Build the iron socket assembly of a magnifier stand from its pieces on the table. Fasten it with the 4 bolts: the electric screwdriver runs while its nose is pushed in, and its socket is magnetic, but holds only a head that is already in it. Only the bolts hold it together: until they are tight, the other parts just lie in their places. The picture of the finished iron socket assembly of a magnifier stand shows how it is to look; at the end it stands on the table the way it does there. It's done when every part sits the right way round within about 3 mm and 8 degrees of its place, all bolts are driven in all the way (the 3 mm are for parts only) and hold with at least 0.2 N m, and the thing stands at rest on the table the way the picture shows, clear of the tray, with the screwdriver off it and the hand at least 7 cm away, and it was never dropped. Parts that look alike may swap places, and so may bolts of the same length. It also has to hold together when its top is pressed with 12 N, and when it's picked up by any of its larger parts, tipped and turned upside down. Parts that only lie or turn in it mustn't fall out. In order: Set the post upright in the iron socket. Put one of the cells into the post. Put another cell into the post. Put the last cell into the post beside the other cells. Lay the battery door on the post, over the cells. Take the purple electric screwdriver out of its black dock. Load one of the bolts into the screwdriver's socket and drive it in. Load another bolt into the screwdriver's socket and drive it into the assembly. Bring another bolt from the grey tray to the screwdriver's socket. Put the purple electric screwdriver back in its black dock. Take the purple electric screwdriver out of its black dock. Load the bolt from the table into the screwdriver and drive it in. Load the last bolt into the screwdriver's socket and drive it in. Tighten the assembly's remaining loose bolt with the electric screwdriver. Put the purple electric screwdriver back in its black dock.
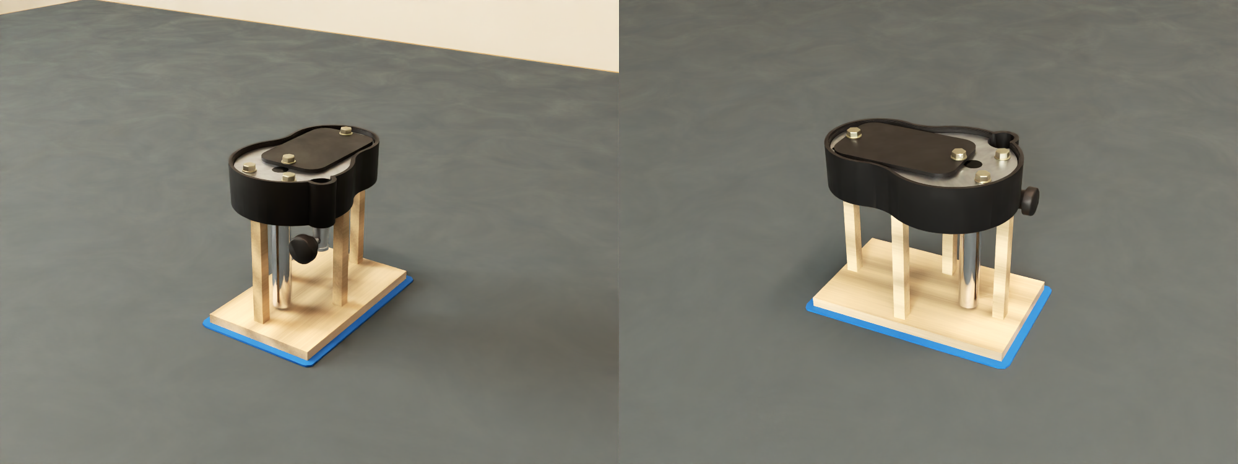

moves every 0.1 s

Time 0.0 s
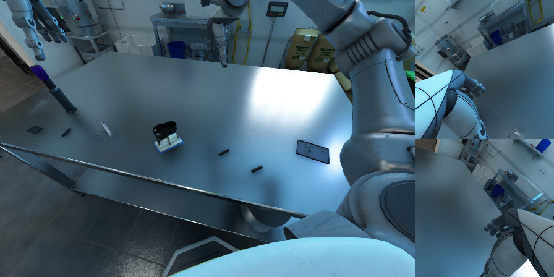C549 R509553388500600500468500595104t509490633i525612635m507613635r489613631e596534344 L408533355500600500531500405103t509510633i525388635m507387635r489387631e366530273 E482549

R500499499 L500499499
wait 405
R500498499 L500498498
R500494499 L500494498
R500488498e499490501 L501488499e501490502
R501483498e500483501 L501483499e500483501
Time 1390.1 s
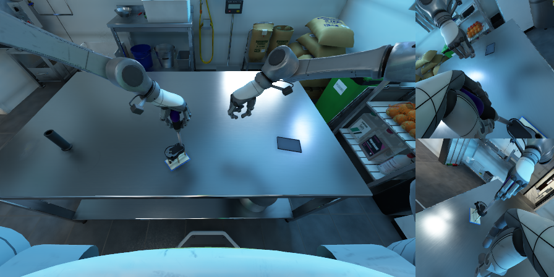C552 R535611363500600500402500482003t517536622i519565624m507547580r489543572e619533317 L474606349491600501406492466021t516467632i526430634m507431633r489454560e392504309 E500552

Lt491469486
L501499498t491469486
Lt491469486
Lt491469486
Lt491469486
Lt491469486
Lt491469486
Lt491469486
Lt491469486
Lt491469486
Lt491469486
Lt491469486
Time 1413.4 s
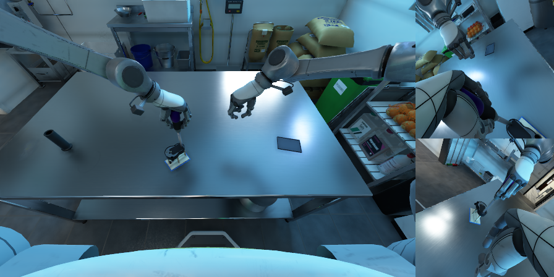C552 R535611363500600500402500482003t517536622i519565624m507547580r489543572e619533316 L474606348491600502406492466021t516467632i526430634m507431633r489454560e393503309 E500552

Lt491469486
Lt491469486
Lt491469486
Lt491469486
Lt491469486
Lt491469486
Lt491469486
Lt491469486
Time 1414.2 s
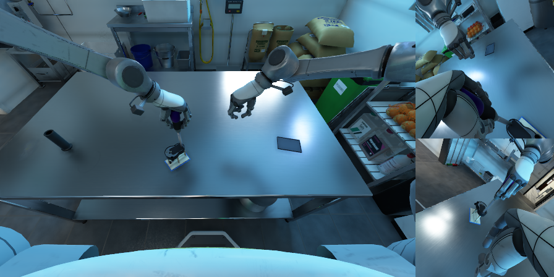C552 R535611363500600500402500482003t517536622i519565624m507547580r489543572e619533316 L474606348491600502406492466021t516467632i526430634m507431633r489454560e393503309 E500552

Lt491469486
Lt491469486
Lt491469486
Lt491469486
Lt491469486
Lt491469486
Lt491469486
Lt491469486
Lt491469486
Lt491469486
Lt491469486
Lt491469486
Lt491469486
Lt491469486
Lt491469486
Lt491469486
Lt491469486
Lt491469486
Lt491469486
Lt491469486
Lt491469486
Lt491469486
Lt491469486
Lt491469486
Lt491469486
Lt491469486
Lt491469486
Lt491469486
Lt491469486
Lt491469486
Lt491469486
Lt491469486
Lt491469486
Lt491469486
Lt491469486
Lt491469486
Lt491469486
Lt491469486
Lt491469486
Lt491469486
Lt491469486
Lt491469486
Lt491469486
Lt491469486
Lt491469486
Lt491469486
Lt491469486
Lt491469486
Lt491469486
Lt491469486
Lt491469486
Lt491469486
Lt491469486
Lt491469486
Lt491469486
Lt491469486
Lt491469486
Lt491469486
Lt491469486
Lt491469486
Lt491469486
Lt491469486
Lt491469486
Lt491469486
Lt491469486
Lt491469486
Lt491469486
L500499499t491469486
L500499500t491469486
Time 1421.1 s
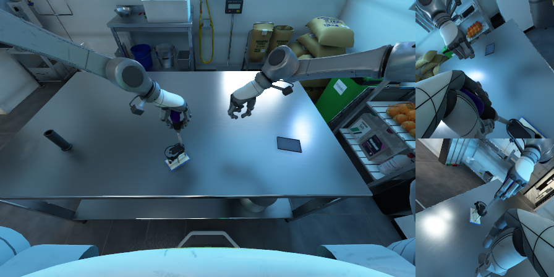C552 R535611363500600500402500482003t517536622i519565624m507547580r489543572e619533316 L474606348491600502406492466021t516467632i526430634m507431633r489454560e393503309 E500552

L500499500t491469486
L499499500t491469486
L499499500t491469486
Lt491469486i497515495
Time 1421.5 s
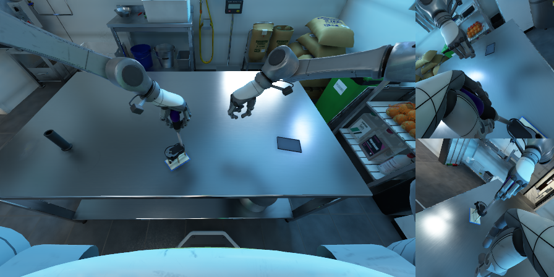C552 R535611363500600500402500482003t517536622i519565624m507547580r489543572e619533316 L474606349491600501406492466021t516467632i526430634m507431633r489454560e392504309 E500552

Lt491469486
Lt491469486
L500500499t491469486
Lt491469486
Lt491469486
Lt491469486
Lt491469486
Lt491469486
L500500498t491469486
Lt491469486
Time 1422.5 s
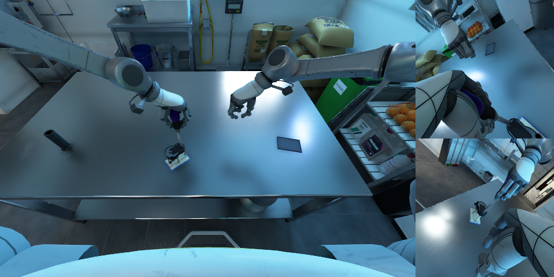C552 R535611363500600500402500482003t517536622i519565624m507547580r489543572e619533317 L474606349491600501406492466021t516467632i526430634m507431633r489454560e392504309 E500552

Lt491469486
Lt491469486
Lt491469486
Lt491469486
Lt491469486
Lt491469486
Lt491469486
Lt491469486
Lt491469486
Lt491469486
Lt491469486
Lt491469486
Lt491469486
Lt491469486
Lt491469486
Lt491469486
Lt491469486
Lt491469486
Lt491469486
Lt491469486
Lt491469486
Lt491469486
Lt491469486
Lt491469486
Lt491469486
Lt491469486
Lt491469486
Lt491469486
Lt491469486
Lt491469486
Lt491469486
Lt491469486
Lt491469486
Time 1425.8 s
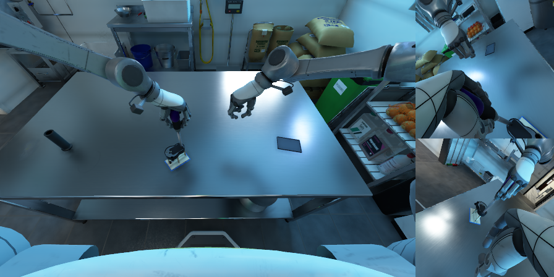C552 R535611363500600500402500482003t517536622i519565624m507547580r489543572e619533317 L474606349491600501406492466021t516467632i526430634m507431633r489454560e392504309 E500552

Lt491469486
Lt491469486
Lt491469486
Lt491469486
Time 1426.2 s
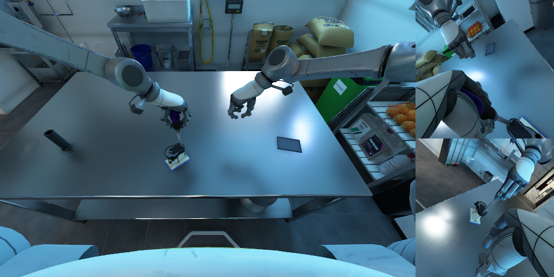C552 R535611363500600500402500482003t517536622i519565624m507547580r489543572e619533317 L474606349491600501406492466021t516467632i526430634m507431633r489454560e392504309 E500552

Lt491469486
Lt491469486
Lt491469486
Lt491469486
Lt491469486
Lt491469486
Lt491469486
Lt491469486
Lt491469486
Lt491469486
Lt491469486
Lt491469486
Lt491469486
Lt491469486
Lt491469486
Lt491469486
Lt491469486
Lt491469486
Lt491469486
Lt491469486
Lt491469486
Lt491469486
Lt491469486
Lt491469486
Lt491469486
Lt491469486
Lt491469486
Lt491469486
Lt491469486
Lt491469486
Lt491469486
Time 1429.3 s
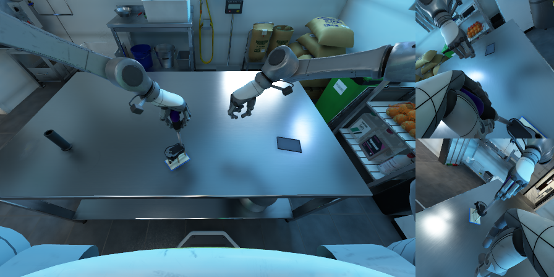C552 R535611363500600500402500482003t517536622i519565624m507547580r489543572e619533317 L474606349491600501406492466021t516467632i526430634m507431633r489454560e392504309 E500552

Lt491469486
Lt491469486
Lt491469486
Lt491469486
Lt491469486
Lt491469486
Lt491469486
Lt491469486
Lt491469486i498514495
Lt491469486
Lt491469486
Lt491469486
Lt491469486
Lt491469486
Lt491469486
Lt491469486
Lt491469486
Lt491469486
Lt491469486
Lt491469486
Lt491469486
Lt491469486
Lt491469486
Lt491469486
Lt491469486
Lt491469486
Lt491469486
Lt491469486
Lt491469486
Lt491469486
Lt491469486
Lt491469486
Lt491469486
Lt491469486
Lt491469486
Lt491469486
Lt491469486
Lt491469486
Lt491469486
Lt491469486
Lt491469486
Lt491469486
Lt491469486
Lt491469486
Lt491469486
Lt491469486
Lt491469486
Lt491469486
Lt491469486
Lt491469486
Lt491469486
Lt491469486
Lt491469486
Lt491469486
Lt491469486
Lt491469486
Lt491469486
Lt491469486
Lt491469486
Lt491469486
Lt491469486
Lt491469486
Lt491469486
Lt491469486
Lt491469486
Lt491469486
Lt491469486
Lt491469486
Lt491469486
Lt491469486
Lt491469486
Lt491469486
Lt491469486
Lt491469486
Lt491469486
Lt491469486
Lt491469486
Lt491469486
Lt491469486
Lt491469486
Lt491469486i497515495
Lt491469486
Lt491469486
Lt491469486
Lt491469486
Lt491469486
Lt491469486
Lt491469486
Lt491469486
Lt491469486
Lt491469486
Lt491469486
Lt491469486
Lt491469486
Lt491469486
Lt491469486
Lt491469486
Lt491469486
Lt491469486
Lt491469486
Lt491469486
Lt491469486
Lt491469486
Lt491469486
Lt491469486
Lt491469486
Lt491469486
Lt491469486
Lt491469486
Lt491469486
Lt491469486
Lt491469486
Lt491469486
Lt491469486
L501501499t491469486
